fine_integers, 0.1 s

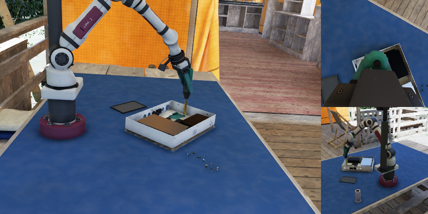R 499 171 146, 41 18 -90, 41 -91 0, 34. Camera 283 -1167 557, 7 93 -35, 100 -5 8
49883,17135,14577,-29072,-6241,-6807,3402

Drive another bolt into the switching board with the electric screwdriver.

49884,17161,14578,-29066,-6224,-6844,46
